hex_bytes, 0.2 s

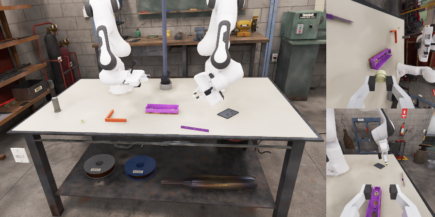R -116 433 1336, 99 0 -13, -13 1 -99, 32. L 167 525 1259, -86 50 2, -49 -84 23, 19. Camera 674, -2 43 90, 100 5 0

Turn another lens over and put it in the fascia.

8008007FF8008008009878039C09536B17F179FFFF
